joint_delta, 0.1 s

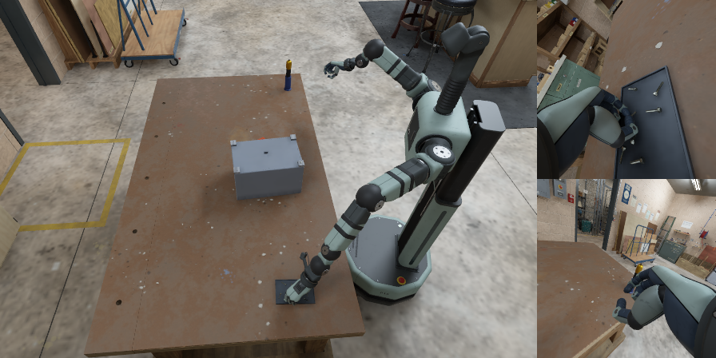R joints 122 5 -68 106 -66 34 33, 523 -479 280, 52 27 -81, 68 -71 20, 5, tips 14 26 91, 15 52 92, 5 36 62, -8 34 55. L joints 94 43 -12 58 -4 3 10, 478 636 0, 0 0 -100, -66 -75 0, 0, tips 15 -33 89, 16 -44 91, 6 -37 57, -9 -34 52. Torso joints 742. Base. Camera 452 1153 1251, 15 -65 -75, -97 -23 0

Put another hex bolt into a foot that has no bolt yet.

R500500500500500500500499t500500500i500500500m500500500r500500499 L515500493515502502496501t501500501i500500501m500500499r500500500 B500500500
